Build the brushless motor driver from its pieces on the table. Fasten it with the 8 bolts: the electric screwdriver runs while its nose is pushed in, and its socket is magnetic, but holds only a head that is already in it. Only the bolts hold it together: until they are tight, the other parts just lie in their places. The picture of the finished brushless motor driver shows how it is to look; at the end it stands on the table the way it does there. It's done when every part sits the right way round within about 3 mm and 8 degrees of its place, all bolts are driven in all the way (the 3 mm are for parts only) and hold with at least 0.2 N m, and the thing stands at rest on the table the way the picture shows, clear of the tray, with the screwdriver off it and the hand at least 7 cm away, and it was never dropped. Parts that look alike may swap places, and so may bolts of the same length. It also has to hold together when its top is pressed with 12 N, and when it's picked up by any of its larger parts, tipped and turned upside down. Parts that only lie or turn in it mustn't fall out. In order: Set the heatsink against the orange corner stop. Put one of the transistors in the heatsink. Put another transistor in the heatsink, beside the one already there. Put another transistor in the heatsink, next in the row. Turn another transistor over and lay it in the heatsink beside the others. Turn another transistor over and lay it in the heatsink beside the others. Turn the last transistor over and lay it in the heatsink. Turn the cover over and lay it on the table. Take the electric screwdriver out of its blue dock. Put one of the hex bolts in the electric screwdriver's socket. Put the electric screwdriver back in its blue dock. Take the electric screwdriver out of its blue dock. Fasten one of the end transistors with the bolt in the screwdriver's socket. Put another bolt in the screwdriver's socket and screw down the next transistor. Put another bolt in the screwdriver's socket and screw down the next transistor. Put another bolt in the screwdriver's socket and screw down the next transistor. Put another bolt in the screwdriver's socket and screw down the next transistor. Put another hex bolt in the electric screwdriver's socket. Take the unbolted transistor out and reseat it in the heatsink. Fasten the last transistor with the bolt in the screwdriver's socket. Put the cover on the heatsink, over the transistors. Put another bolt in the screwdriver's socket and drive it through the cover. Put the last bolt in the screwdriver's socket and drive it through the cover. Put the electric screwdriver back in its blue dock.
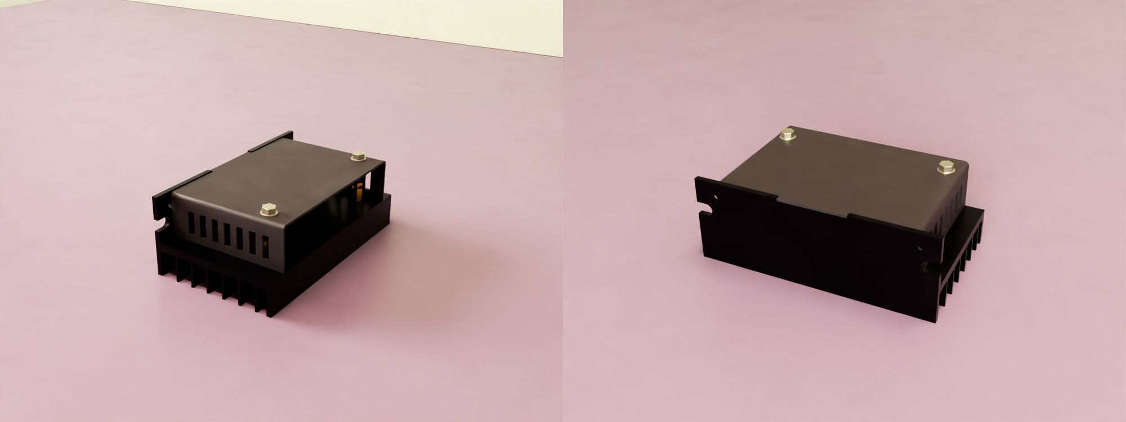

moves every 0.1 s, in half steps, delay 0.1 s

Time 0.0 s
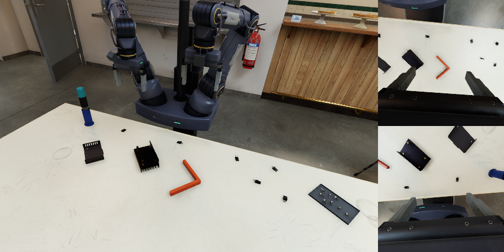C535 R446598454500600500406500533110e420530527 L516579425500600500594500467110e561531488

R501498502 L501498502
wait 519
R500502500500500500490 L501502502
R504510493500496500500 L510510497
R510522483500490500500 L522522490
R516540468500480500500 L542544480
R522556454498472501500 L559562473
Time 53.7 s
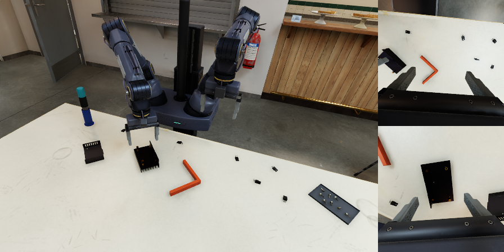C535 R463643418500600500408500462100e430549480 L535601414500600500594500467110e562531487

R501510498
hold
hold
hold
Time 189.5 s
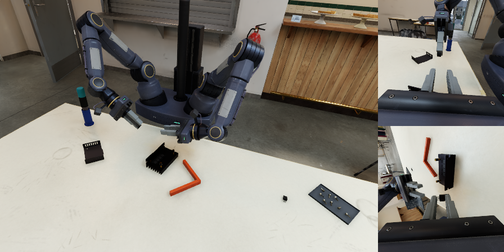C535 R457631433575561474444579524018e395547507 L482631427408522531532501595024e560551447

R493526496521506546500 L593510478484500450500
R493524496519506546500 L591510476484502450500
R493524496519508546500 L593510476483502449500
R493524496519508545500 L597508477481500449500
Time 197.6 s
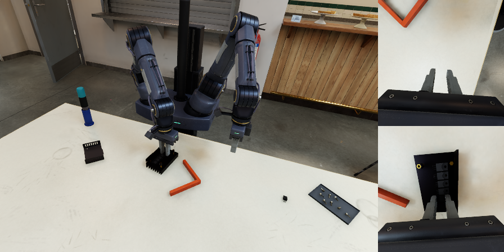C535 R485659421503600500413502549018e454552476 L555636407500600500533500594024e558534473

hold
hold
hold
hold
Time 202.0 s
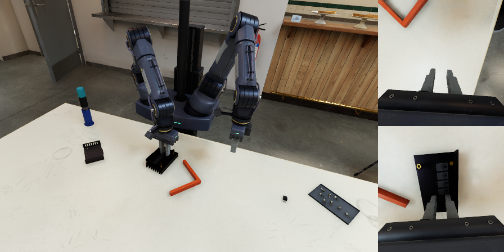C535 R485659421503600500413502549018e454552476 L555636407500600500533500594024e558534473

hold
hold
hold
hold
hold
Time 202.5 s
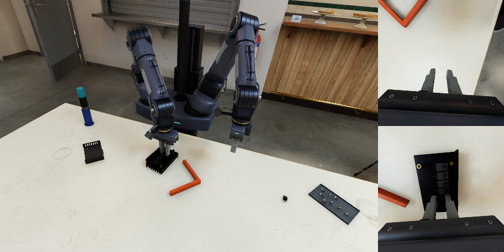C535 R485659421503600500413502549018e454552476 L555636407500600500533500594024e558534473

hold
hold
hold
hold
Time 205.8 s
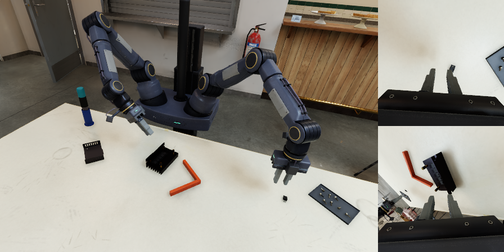C535 R468637428566571477458561567028e405546497 L597649376499600500597501477024e573559446

R454468519501512444500 L533524476498536499500
R456466521501510444500 L515518487498516501500
R455468519501510446500 L503510497
R455468519502508448500
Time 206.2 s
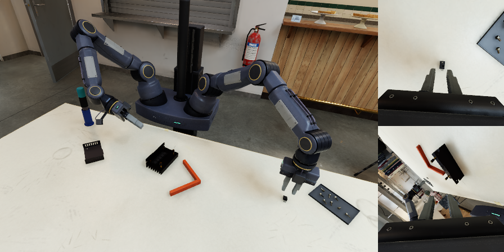C535 R460631431584545471486571569028e386557505 L603654372499600500590501456024e577568441

R463474517502504456500
R472482512501502468500
R485490506501500483500
hold
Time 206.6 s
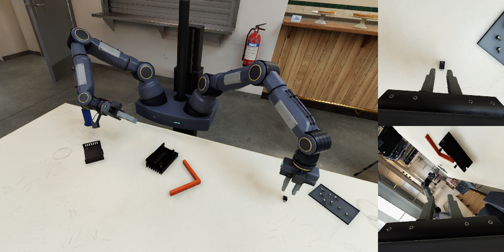C535 R451626434593517467513570570028e376566511 L603654372499600500590501456024e577568441

hold
R501500504499500498500
hold
hold
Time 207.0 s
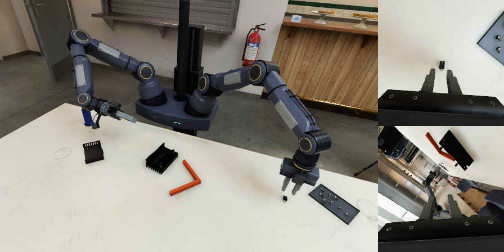C535 R451626434593515467513570570028e375568511 L603654372499600500590500456024e577568441

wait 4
L501502502
L501508502
L501516502
L500528500
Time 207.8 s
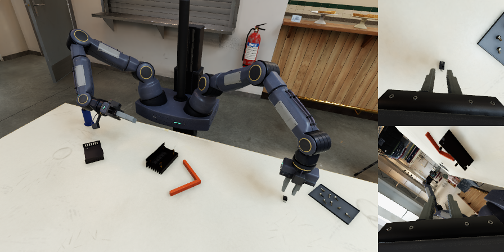C535 R451626434593515467514570570028e375568511 L603655372499600500590500456024e577569441

L502534499
L502532499
L500524500
L498516501
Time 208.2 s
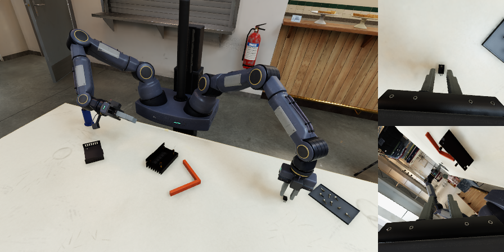C535 R451626434593515467514570570028e375568511 L603662372499600500590501456024e578572439

L499508502
hold
hold
hold
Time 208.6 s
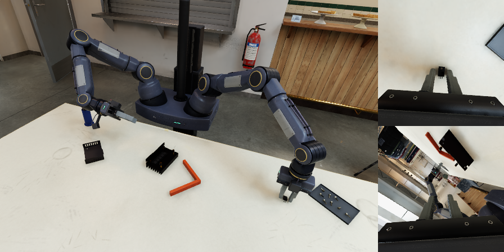C535 R451626434593515467514570570028e375568511 L603664372499600500590500456024e578573439

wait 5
L500498500499500498494
hold
hold
L499498502500500500494
hold
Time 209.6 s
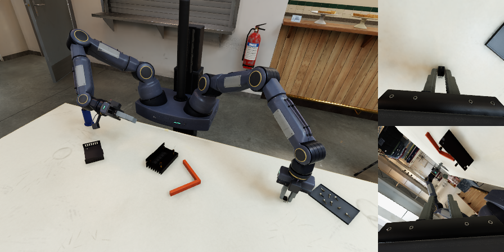C535 R451626434593515467514570570028e375568511 L603664371500600500590500456014e578573439

L499498502500500500495
L501498502
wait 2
L499490502
L499482504
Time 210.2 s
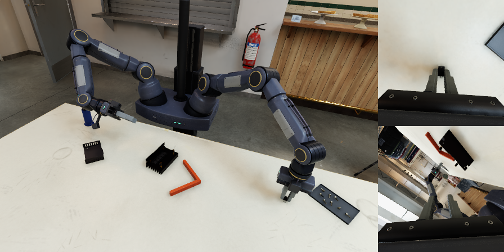C535 R451626434593515467514570570028e375568511 L603664371500600500590500456013e578573439

L501466502
L501454502
L501454502
L499466502
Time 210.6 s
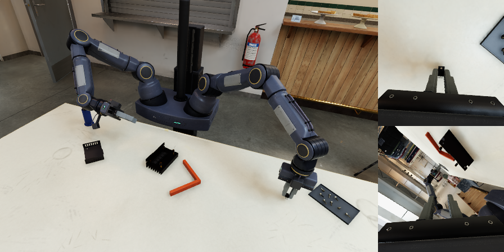C535 R451626434593515467514570570028e375568511 L603658371500600500590500456013e577570440

L499480502
hold
L501498502
hold
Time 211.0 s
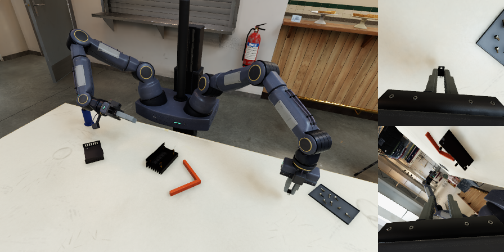C535 R451626434593515467514570570028e375568511 L603654372500600500590500456013e577569441

hold
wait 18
L499494502
R501498502 L497484503
L486472508501502504500
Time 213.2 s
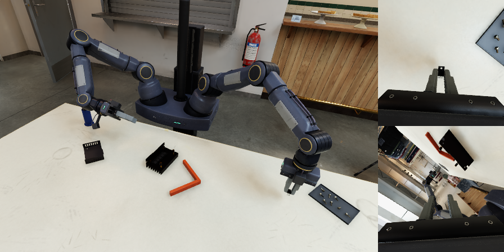C535 R451626434593515467514570570028e375568511 L603654372500600500590500456013e577569441

R501498504 L468464517505506509500
L444464528508510514500
L416474540512514521500
L397482548514518527500
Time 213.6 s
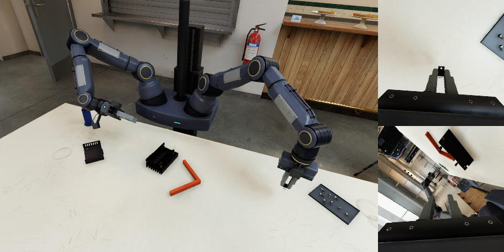C535 R451625435593515467514570570028e375568511 L599649374496600502589504454013e576564443

L391488549514520529500
L391488547515520531500
L391486547513520532500
L389486548513518532500
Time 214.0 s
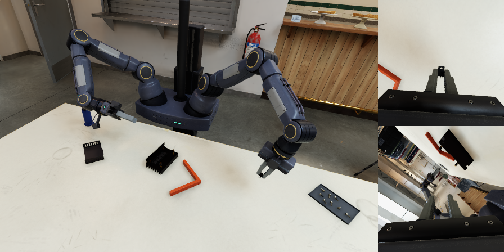C535 R451625435593515467514570570028e375568511 L575645384476596514578528443013e574559447

L391482547511518532500
L387484550511518532500
L393486549509516533500
L393486549507516533500
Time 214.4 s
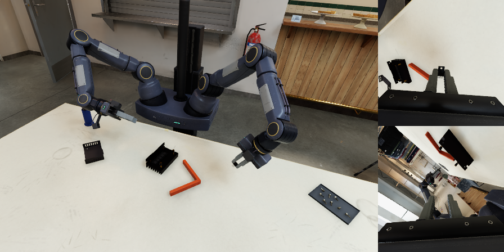C535 R451626435593515467514570570028e375568511 L552642394458587527561548437013e573556449

L395484546508516535500
L391482547508516535500
L394484544506514536500
L394484544504512536500
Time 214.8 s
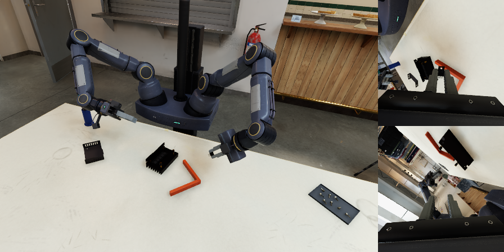C535 R451626435593515467514570570028e375568511 L530639403443573537540564435013e573556448

L396484544504512536500
L394482544504512536500
L396482544504510536500
L395482546504508536500
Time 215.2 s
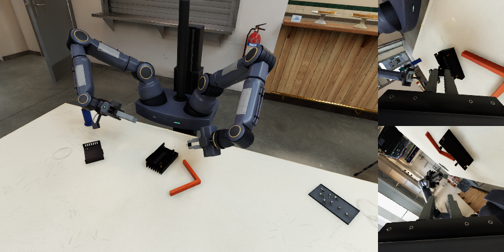C535 R451626435593515467514570570028e375568511 L508636412430555545515574434013e572559446

L397482546502508537500
L398480543502508537500
L396480544502506537500
L397480546500504537500
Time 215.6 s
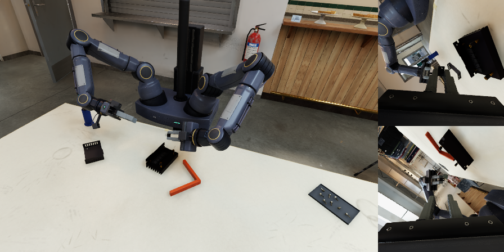C535 R451625435593515467514570570028e375568511 L486632421421534551491576436013e571565440

L404480542500502535500
L418482534500502531500
L439488526500502523500
L463494515500500515500
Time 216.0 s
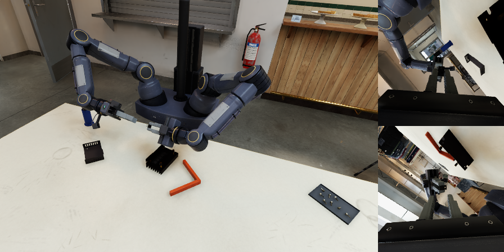C535 R451626435593515467514570570028e375568511 L466628430417514554471572437013e568574433

hold
L499498502
hold
hold
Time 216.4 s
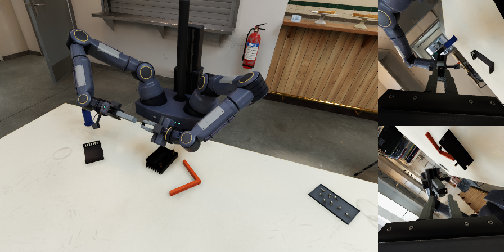C535 R451626435593515467514570570028e375568511 L461628432416508554466570437013e567578431

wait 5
R502498501
R506500500
R514500498
R524500495500502500500
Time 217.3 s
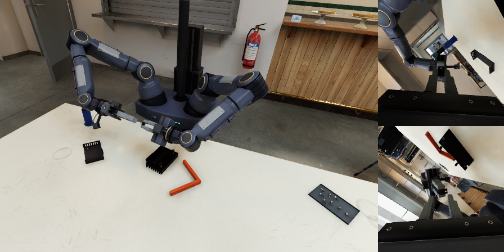C535 R452626434593515467514570570028e375568511 L461628432416508554466570437013e566578431

R529502494
R529502494
R526500495
R518500497
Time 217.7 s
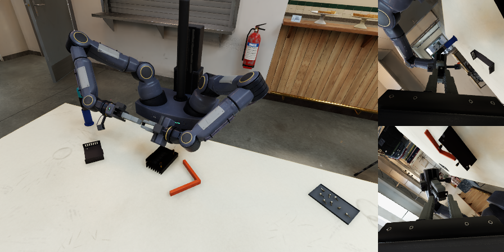C535 R457626433593515466514570570028e375569508 L461628432416508554466570437013e566578431

R510500499
R504500501
hold
hold
hold
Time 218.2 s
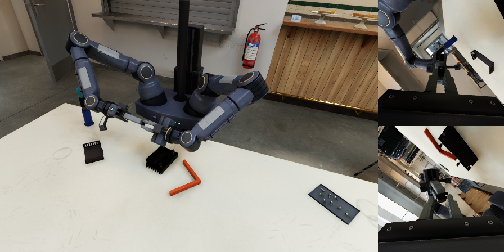C535 R459626432593515466514570570028e375570507 L461628432416508554466570437013e566578431

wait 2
R502498501
R506500500
R508500500
R506500500
R506500500
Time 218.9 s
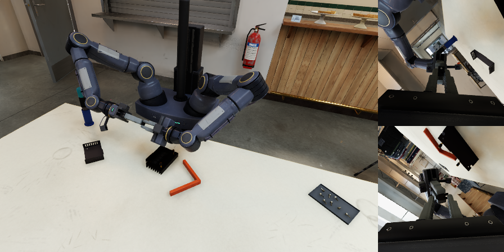C535 R460627432593515466514570570028e375570506 L461628432416508554466570437013e566578431

R506500498
R506500498
R501498502
hold
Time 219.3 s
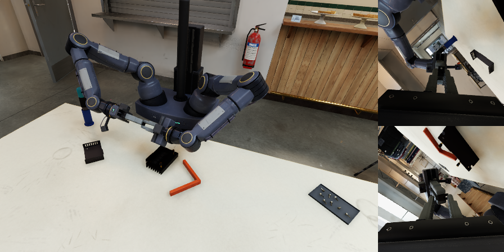C535 R461627432593515466514570570028e375571505 L461628431416508554466570437013e567578431

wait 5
R501498502500500500496
hold
hold
hold
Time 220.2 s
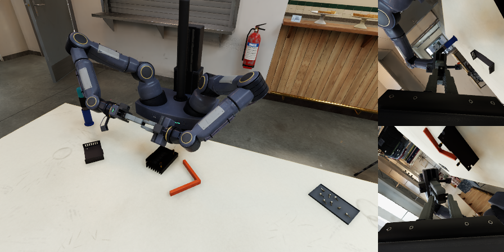C535 R461627432593515466514570570026e375570506 L461628432416508554466570437013e567578431

R501500502500500500496
hold
R501500502500500500496
hold
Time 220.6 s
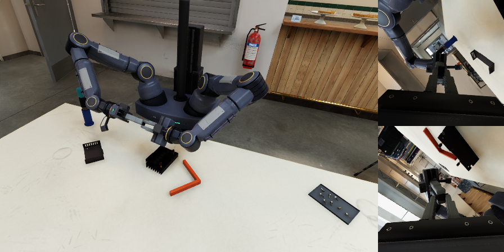C535 R461627432593515466515570570018e375570506 L461628432416508554466570437013e566578431

R501500502500500500496
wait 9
L501498502500500500514
L501498502500500500511
hold
hold
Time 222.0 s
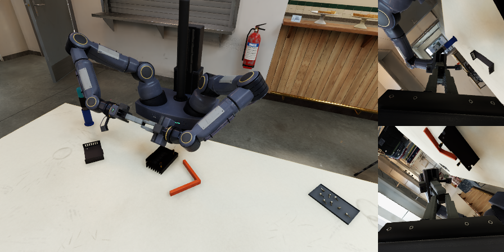C535 R461627432593514466515570570018e375571506 L461628432416509554466570437017e566578431

R501498502 L502498499
R493498504 L509498495
R486498508499500502500 L520498490
R479502508499500513500 L541500482497500497500
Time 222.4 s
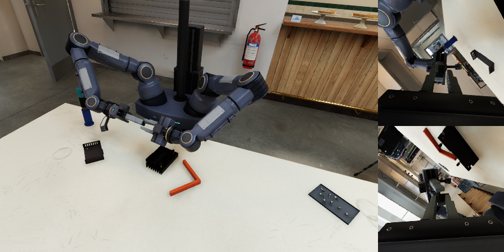C535 R460627432593515466515570570018e375570506 L461627431416509554466570437024e567577431

R481508505499498525500 L560500477493500491500
R488516501499494540500 L578504476486500479500
R496524499497492549500 L589508477478500467500
R499524498498492552500 L593510478474500460500
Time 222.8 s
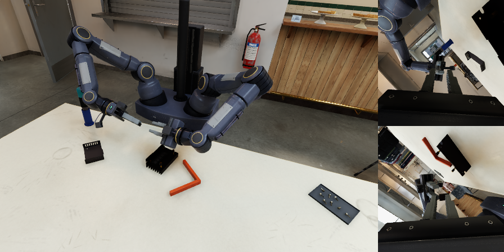C535 R456629433590530468501571570018e380562508 L473628426417517553472569433024e571572436

R497526497499490554500 L594512480474500458500
R497524497501488556500 L596510479474500460500
R497524497501486554500 L598510479474500460500
R495522497503486553500 L600508480473502458500
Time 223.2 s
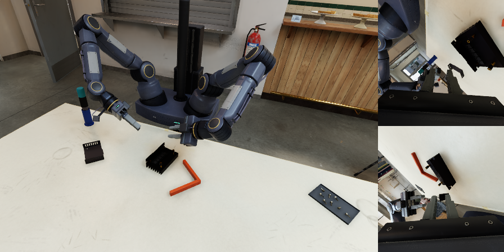C535 R456634432577558473473568568018e393550506 L490630422425546548489562422024e573557448

R493522498504484553500 L598508481473502458500
R493520496504482553500 L598508479473500458500
R493520498506480552500 L596508479474500460500
R493518498508482550500 L595506482474502460500
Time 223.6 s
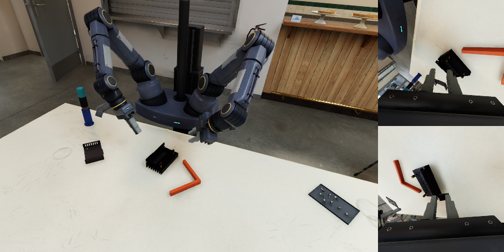C535 R455639431549586483439547564018e408542501 L513632417446577534507545411024e571547459

R493518498510480549500 L596506481473502458500
R492518500512480549500 L598504481473500458500
R492514500511482545500 L600502480474500460500
R494510502509486533500 L596502481475500461500
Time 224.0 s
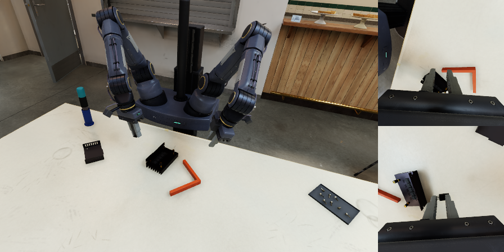C535 R454643430522597493421522557018e423540494 L531634413468592521516527405024e570541467

R496508501508490523500 L590502481475500463500
L568502485481500470500
R499500502501498504500 L545502489488500480500
L520500496493500490500
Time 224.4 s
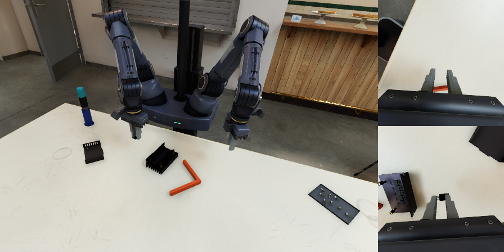C535 R453645430500600501414500550018e431541490 L552635408495600503520504402024e569537474

hold
hold
L499498502
hold
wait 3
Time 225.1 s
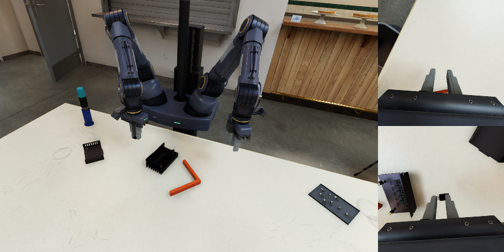C535 R453645430500600500413499550018e431541490 L555635407500600500520500402024e568537474

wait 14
R507500502
R521500500
R545502496
R573504492499500498500
R595508490
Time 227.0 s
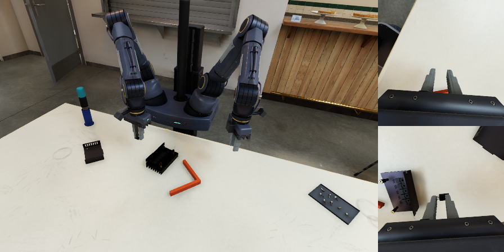C535 R457645429500600500413500550018e433541489 L555635407500600500520500402024e568537474

R602508486499498498500
R601512484
R588518488
R565528494499500498500
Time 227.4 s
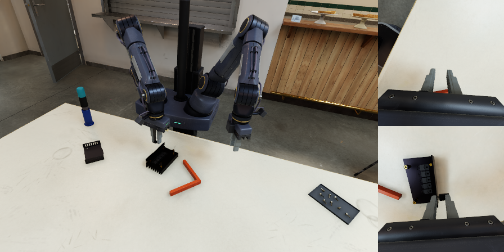C535 R475647427501600501413500549018e445545482 L555635407500600500520500402024e568537474

R537538498
R515538500
R503530503499500498500
R499518504
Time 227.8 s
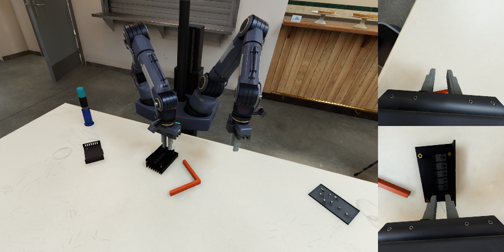C535 R487655425501600501413501549018e451550478 L555635407500600500520500402024e568537474

R499508502
hold
hold
hold
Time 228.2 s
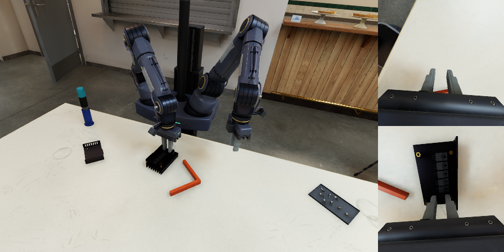C535 R487658425502600501413501549018e452551477 L555635407500600500520500402024e568537474

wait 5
R499502502
R497506503
R497508505
R499506502
R499506502
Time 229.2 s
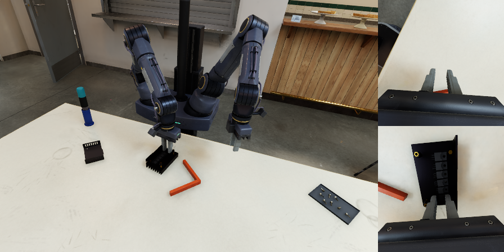C535 R487659426502600501413501549018e452551476 L555635407500600500520500402024e568537474

R499506502
hold
R499498502
hold
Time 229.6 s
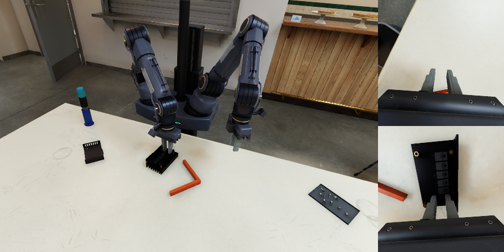C535 R487659425502600500413501549018e452552476 L555635407500600500520500402024e568537474

hold
hold
hold
hold
